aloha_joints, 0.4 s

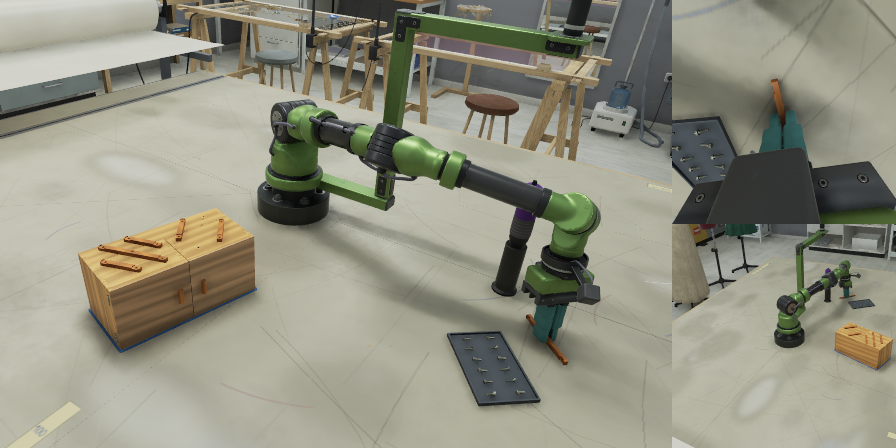R joints -62 79 63 41 -95 93 -152, 115 607 773, 7 7 -99, -69 72 0, 6. Camera 879 607 1348, -75 -42 -51, -52 85 6
[-1.087, 1.374, 1.092, 0.721, -1.652, 1.627, -2.656, 0.06]

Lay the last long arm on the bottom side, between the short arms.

[-1.003, 1.265, 1.093, 0.866, -1.626, 1.665, -2.497, 0.04]
